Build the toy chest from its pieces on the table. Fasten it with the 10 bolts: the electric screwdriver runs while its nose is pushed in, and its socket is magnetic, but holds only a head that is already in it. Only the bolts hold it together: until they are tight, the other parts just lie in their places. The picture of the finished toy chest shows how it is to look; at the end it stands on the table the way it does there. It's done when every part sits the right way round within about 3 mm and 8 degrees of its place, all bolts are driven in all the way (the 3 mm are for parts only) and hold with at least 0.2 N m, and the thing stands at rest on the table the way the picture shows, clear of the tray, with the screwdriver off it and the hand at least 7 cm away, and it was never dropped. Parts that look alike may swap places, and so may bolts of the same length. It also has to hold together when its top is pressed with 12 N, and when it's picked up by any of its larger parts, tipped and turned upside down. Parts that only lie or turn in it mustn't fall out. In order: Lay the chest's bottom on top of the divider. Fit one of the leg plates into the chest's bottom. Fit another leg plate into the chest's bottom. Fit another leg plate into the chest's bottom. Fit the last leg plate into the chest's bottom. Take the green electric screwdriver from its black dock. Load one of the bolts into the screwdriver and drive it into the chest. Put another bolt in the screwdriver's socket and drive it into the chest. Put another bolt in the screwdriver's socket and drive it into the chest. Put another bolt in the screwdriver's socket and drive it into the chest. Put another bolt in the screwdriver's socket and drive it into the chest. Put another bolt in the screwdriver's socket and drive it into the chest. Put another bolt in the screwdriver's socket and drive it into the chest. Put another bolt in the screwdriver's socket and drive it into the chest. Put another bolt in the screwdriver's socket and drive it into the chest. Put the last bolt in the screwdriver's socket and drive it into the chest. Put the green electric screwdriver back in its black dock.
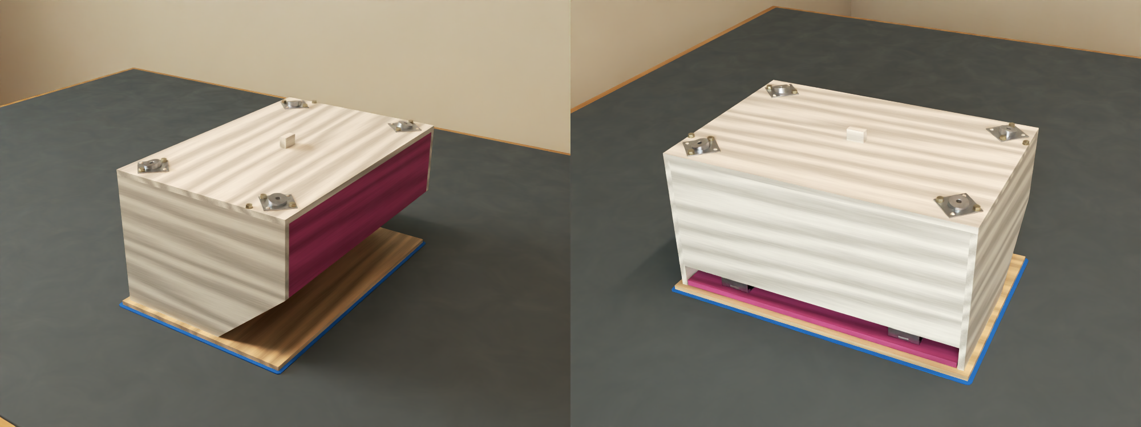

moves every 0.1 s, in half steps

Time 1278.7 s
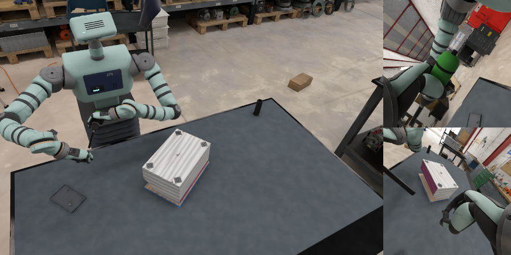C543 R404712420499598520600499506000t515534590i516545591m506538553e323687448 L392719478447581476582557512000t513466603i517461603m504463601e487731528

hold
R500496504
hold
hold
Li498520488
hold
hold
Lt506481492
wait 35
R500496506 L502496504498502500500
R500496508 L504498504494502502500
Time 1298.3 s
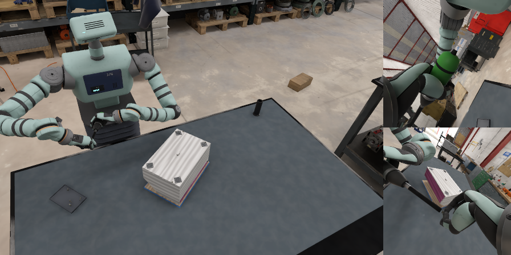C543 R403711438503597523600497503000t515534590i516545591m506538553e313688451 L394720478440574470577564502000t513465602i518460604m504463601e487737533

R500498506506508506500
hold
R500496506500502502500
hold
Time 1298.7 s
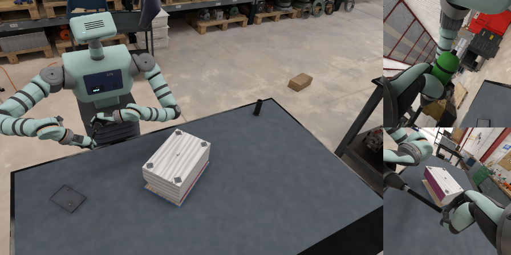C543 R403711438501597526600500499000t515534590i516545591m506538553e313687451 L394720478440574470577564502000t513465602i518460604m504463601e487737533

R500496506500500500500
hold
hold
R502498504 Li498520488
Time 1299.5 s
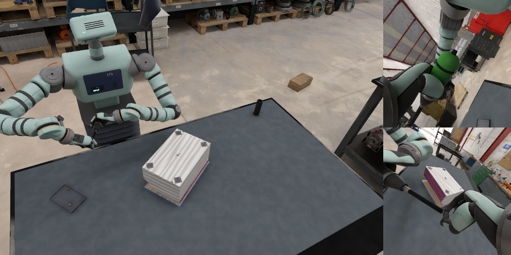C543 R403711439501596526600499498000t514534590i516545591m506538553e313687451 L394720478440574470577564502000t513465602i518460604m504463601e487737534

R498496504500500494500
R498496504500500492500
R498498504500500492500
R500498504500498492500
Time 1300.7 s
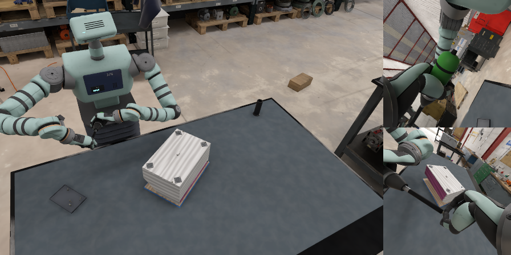C543 R403711439496596526600504498000t514535590i516545592m506538553e314686450 L394720478440574470577564502000t513465603i517460604m504463601e487737534

hold
R502496506500500498500
R500496506500500492500
R500496504500500490500
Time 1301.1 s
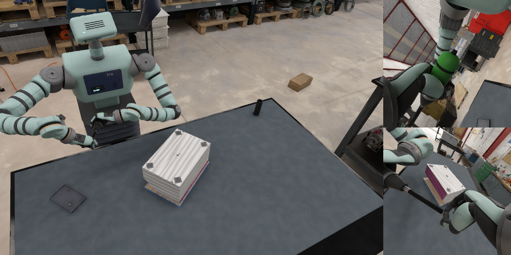C543 R403711439497596526600504498000t514535590i516545592m506538553e314686450 L394720478440574470577564502000t513465603i517460604m504463601e487737534

R500498504500500490500
hold
hold
hold
hold
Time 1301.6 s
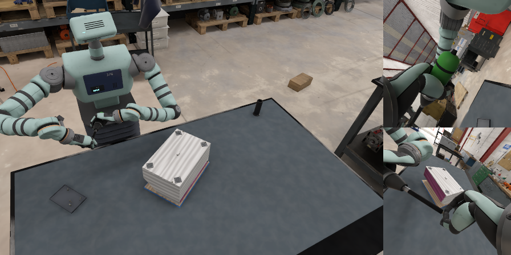C543 R403711439501596526600500498000t514535590i516545592m506538553e313687451 L394720478440574470577564502000t513465603i517460604m504463601e487737534

hold
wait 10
R500496504
R500496502
R500496500
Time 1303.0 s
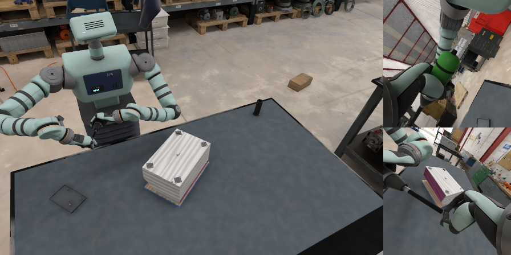C543 R403711439501596526600500499000t514535590i516545592m506538553e313687451 L394720478440574470577564502000t513465603i517460604m504463601e487737534

R500496498
R500496498i501494496
R500498500
hold
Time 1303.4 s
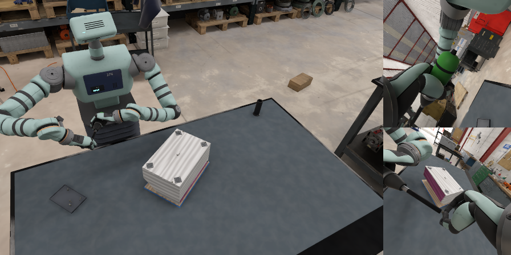C543 R403711438501596526600500498000t516534590i516545591m506538553e313687451 L394720478440574470577564502000t513465603i517460604m504463601e487737533

Lt505481491
Rt501505497i501495497
hold
Lt506482492
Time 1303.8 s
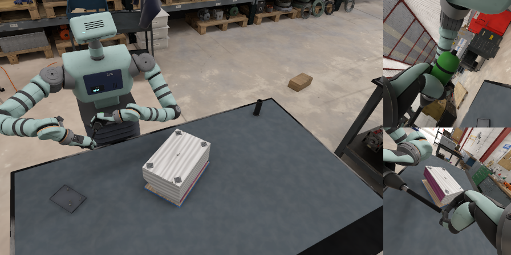C543 R403711438501596526600500498000t516534590i516545591m506538553e313687451 L394720478440574470577564502000t512465602i517460604m504463601e487737533

hold
hold
hold
hold
Rt500505497
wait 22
Rt499505496
hold
hold
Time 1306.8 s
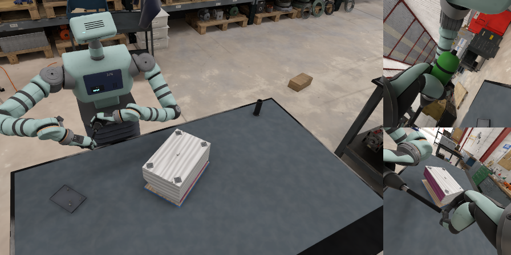C543 R403711438501596526600500498000t515534590i516545591m506538553e313687451 L394720478440574470577564502000t512465602i517460604m504463601e487737533

hold
hold
hold
hold
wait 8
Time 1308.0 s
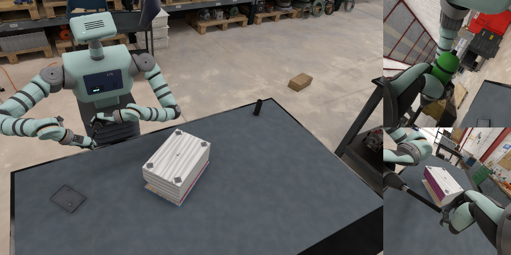C543 R403711438501596526600500498000t515534590i516545591m506538553e313687451 L394720478440574470577564502000t512465602i517460604m504463601e487737533

R500496504494498498500
R500494504486496496500
R498494504482494494500 Lt506482493
R498494504482494492500
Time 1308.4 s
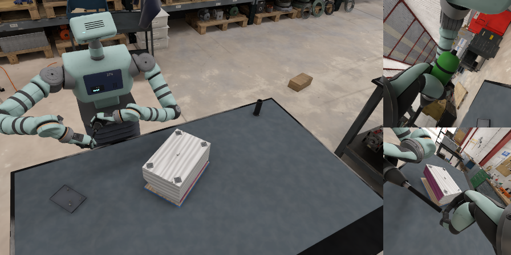C543 R403711438503599516600496502000t515534590i516545591m506538553e312687451 L394720478440574470577564502000t512465603i517461604m504463601e487737533

R500496504486494494500
R502498506 Lt506481492i498520488
hold
hold
R500496504
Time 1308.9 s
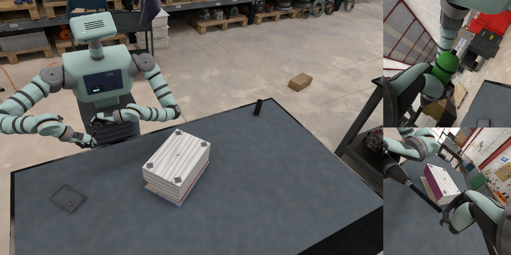C543 R403711438505599512600495504000t515534590i516545591m506538553e311688452 L394720478440574470577564502000t512466603i517461604m504463601e487737533

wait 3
R500498504
R502498506
R500496506500500498500
R500496504500500496500
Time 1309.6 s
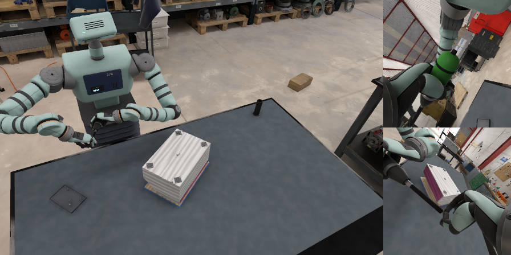C543 R403711439505599512600494504000t515534590i516545591m506538553e310688452 L394720478440574470577564502000t512466603i517461604m504463601e487737533

R498496504500500494500
R496498504500500492500
R498498504500500492500
R500496504500500492500
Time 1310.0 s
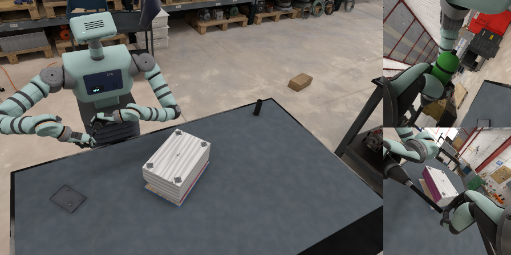C543 R403711439511599512599489504000t515534590i516545591m506538553e308690453 L394720478440574470577564502000t512466603i517461604m504463601e487737534

R502496504500500498500
R504498504500500506500
R504498504498500510500 L502496502
R502496504498500510500
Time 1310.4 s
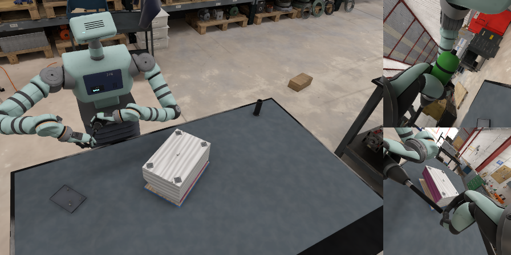C543 R403711439508599512600491504000t514534590i516545591m506538553e309689453 L394720478440574470577564502000t513466603i517461604m504463601e487737534

R500496504500500512500
R500496504500500512500
R500496504498500512500
R502498506498502512500
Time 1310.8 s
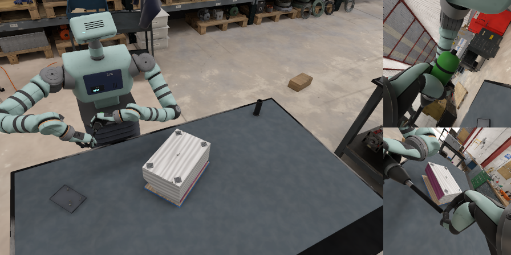C543 R403711439500599512600500504000t514534590i516545591m506538553e312686451 L394720478440574470577564502000t512466603i517461604m504463601e487737534

R502498506500502504500
R502496504500500496500
R500496504500498490500
R496498504500500488500
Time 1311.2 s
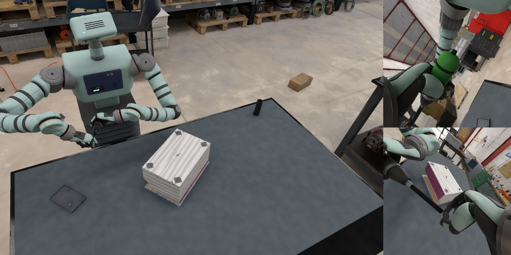C543 R403711439500599512600500504000t514534590i516545591m506538553e312687451 L394720478440574470577564502000t513466603i517461604m504463601e487737534

R496498504500500492500
hold
hold
Rt501506497
hold
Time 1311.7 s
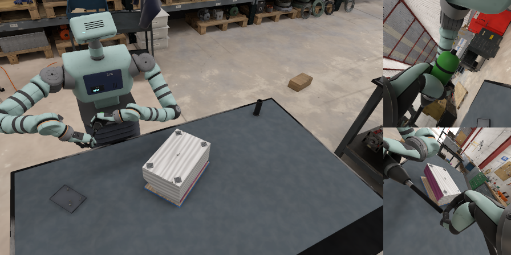C543 R403711439504599512600495504000t514534590i516545591m506538553e310688452 L394720478440574470577564502000t513466603i517461604m504463601e487737534

hold
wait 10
R502496502
R502496500
R502496498
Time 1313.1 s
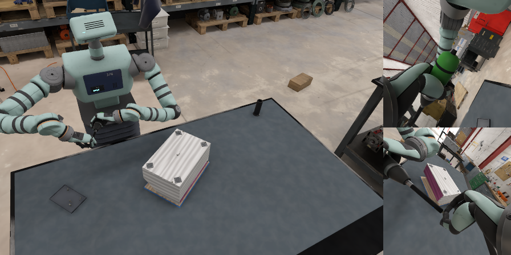C543 R403711438504599512600495504000t514534590i516545591m506538553e311688452 L394720478440574470577564502000t513466603i517461604m504463601e487737534

R500496498
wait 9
Li498519488
hold
hold
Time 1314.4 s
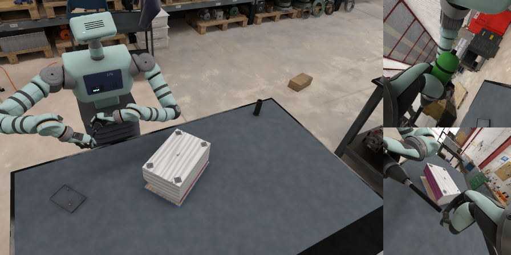C543 R403711438504599512600495504000t514534590i516545591m506538553e311688452 L394720478440574470577564502000t512466603i517461603m504463601e487737533

hold
hold
Lt506480491
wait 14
Li498518489
hold
hold
hold
hold
Rt502506497
hold
hold
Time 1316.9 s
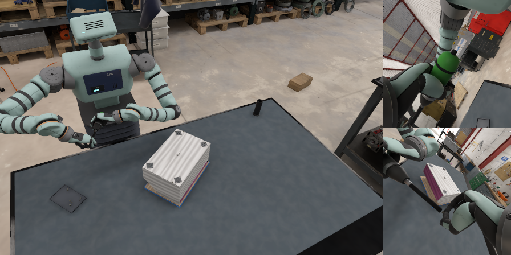C543 R403711438504599512600495504000t515534590i516545591m506538553e311688452 L394720478440574470577564502000t512465603i517461603m504463601e487737533

hold
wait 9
Rt501506497
hold
R502498502506500506500
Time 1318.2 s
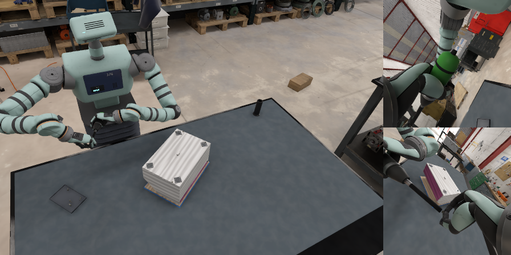C543 R403711438504599513600496504000t515534590i516545591m506538553e311688452 L394720478440574470577564502000t512465603i517461603m504463601e487737533

R502500502512502514500
R502500504512502516500
R502500506510502514500
R500498506506500508500
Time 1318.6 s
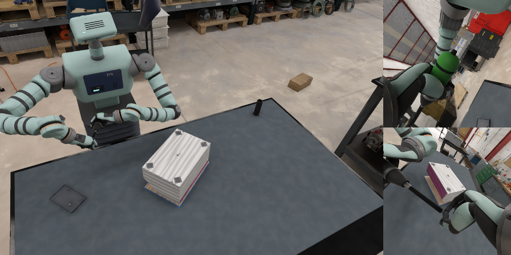C543 R403712438495598521600505503000t515534590i516545591m506538553e315685450 L394720478440574470577564502000t512465603i517461603m504463601e487737533

hold
R500496506
hold
hold
R498498504
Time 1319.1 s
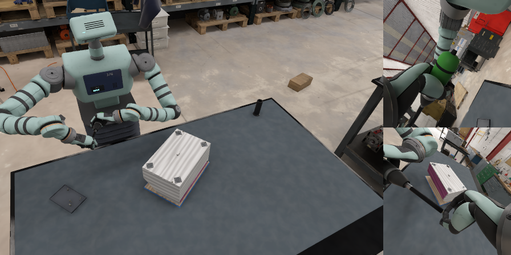C543 R403712439493597522600506503000t515534590i516545591m506538553e315685450 L394720478440574470577564502000t512465603i517461603m504463601e487737534

R500498504
R502496504
R502496504
hold
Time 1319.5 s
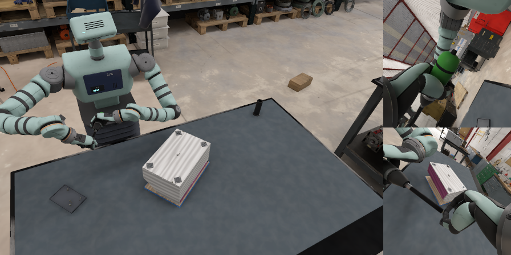C543 R403712439493597522600506503000t515534590i516545591m506538553e315685450 L394720478440574470577564502000t512465603i517461603m504463601e487737534

R500496504500500498500
R500496504500500494500
R498498504500500492500
R498498504500500492500
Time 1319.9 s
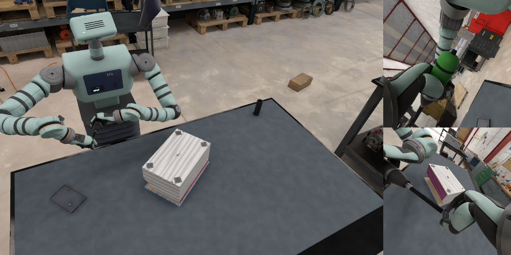C543 R403712439497598522600502503000t515534590i516545591m506538553e314686451 L394720478440574470577564502000t512465603i517461603m504463601e487737534

R500496504500500492500
R500498504500500494500
R502498504500500502500i501495498
R502496504500500508500
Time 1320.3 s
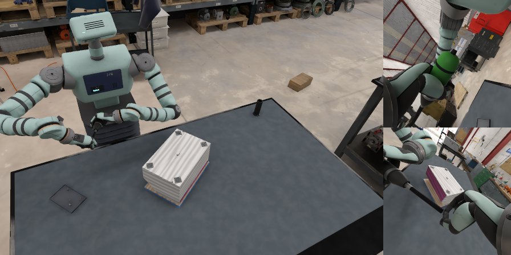C543 R403712439499598522600500503000t515534590i516545591m506538553e313687451 L394720478440574470577564502000t512465603i517461603m504463601e487737534

R502496504500500510500t501506497
R502498504500500512500
R500496504498500512500t501506496
R500496504498500512500
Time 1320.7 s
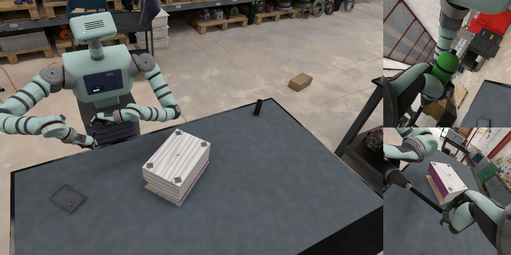C543 R403712439492597522600508503000t515534590i516545592m506538553e316685450 L394720478440574470577564502000t512465603i517461603m504463601e487737534

R502496504500500512500
R502498504500502510500
R502496504498500500500 Lt507480491
R500496504500500492500
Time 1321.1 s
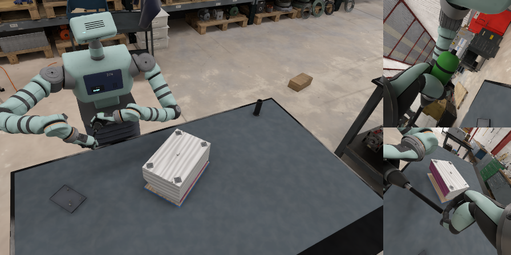C543 R403712439488597522599512503000t515534590i516545592m506538553e318683449 L394720478440574470577564502000t512466603i517461603m504463601e487737534

R498498504500500490500 Li498518490
R498498504500500490500
R498496504500500494500i501495497
Lt506481491i498520488
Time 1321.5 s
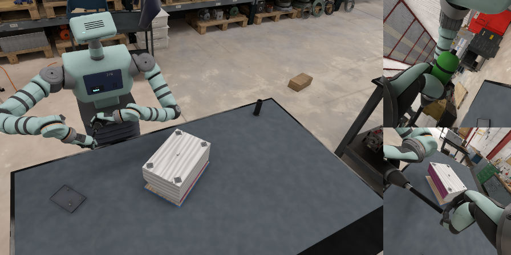C543 R403712439493597522600506503000t515534590i516545592m506538553e315685450 L394720478440574470577564502000t513465602i518460604m504463601e487737534

hold
Rt501505497
hold
hold
hold
Lt506481492
hold
hold
hold
Lt506480491
Li498519489
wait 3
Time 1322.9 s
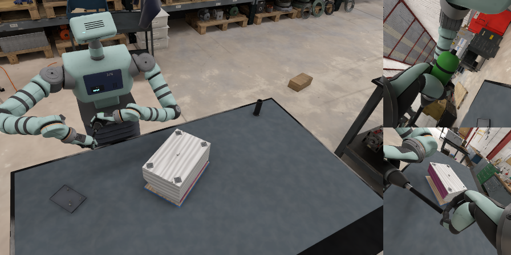C543 R403712439493597522600507503000t515535590i516545592m506538553e315685450 L394720478440574470577564502000t513465603i518460604m504463601e487737534

R500498500
R500498498
R502496498
hold
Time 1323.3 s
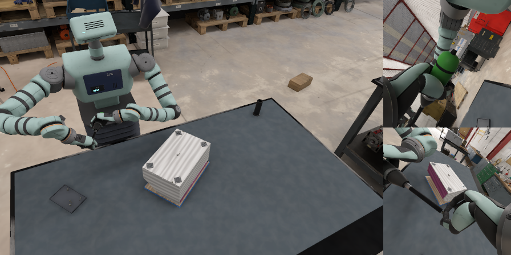C543 R403712438493597522600506503000t515535590i516545592m506538553e316685450 L394720478440574470577564502000t513465603i518460604m504463601e487737534

R500496502
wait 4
Ri501495496
hold
Rt501505498
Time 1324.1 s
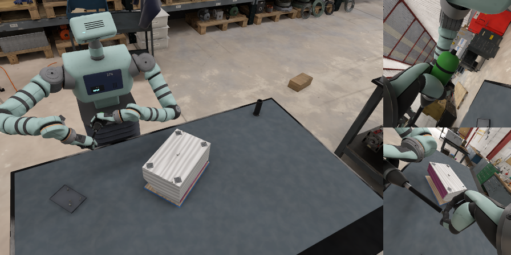C543 R403712438493597522600507503000t515535590i517545592m506538553e316685450 L394720478440574470577564502000t513465603i518460604m504463601e487737533

hold
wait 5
Lt505481492i498520488
hold
hold
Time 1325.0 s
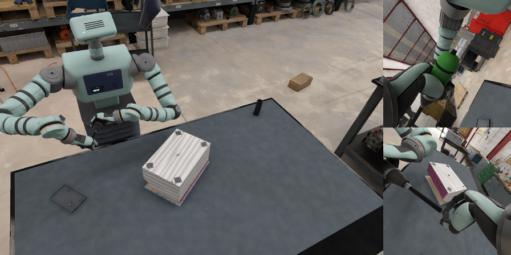C543 R403712438493597522600507503000t515535590i517545591m506538553e316685450 L394720478440574470577564502000t513465603i517460604m504463601e487737533

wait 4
Rt502504497
Ri500494496
hold
Rt501505498
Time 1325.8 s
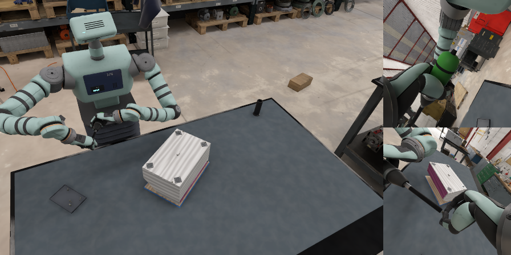C543 R403712438493597522600507503000t516534590i516545591m506538553e316685450 L394720478440574470577564502000t512466603i517461604m504463601e487737533

Ri501495497
hold
hold
hold
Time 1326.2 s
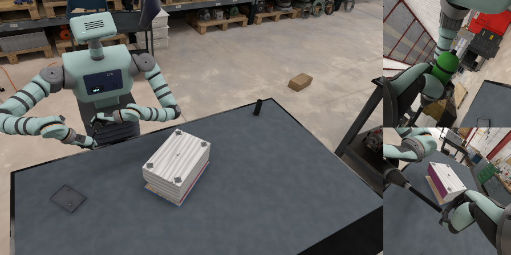C543 R403712438493597522600507503000t516534590i516544591m506538553e316685450 L394720478440574470577564502000t512466603i517461604m504463601e487737533

Rt500505497
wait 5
Ri501496498
hold
hold
